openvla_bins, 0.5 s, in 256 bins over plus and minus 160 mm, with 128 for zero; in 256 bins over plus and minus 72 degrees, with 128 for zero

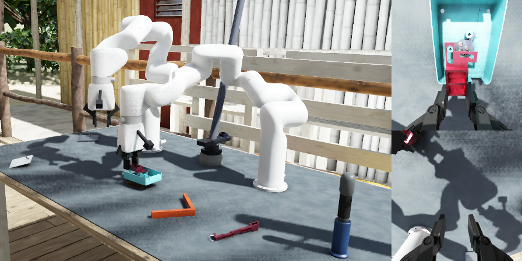R -374 -39 1568, -4 97 22, -99 0 -15, 41. L -240 116 1462, -3 97 22, -62 15 -77, 31. Camera 518, 4 -97 -22

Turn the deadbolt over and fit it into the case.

128 128 128 128 128 128 116 127 129 126 128 128 128 1
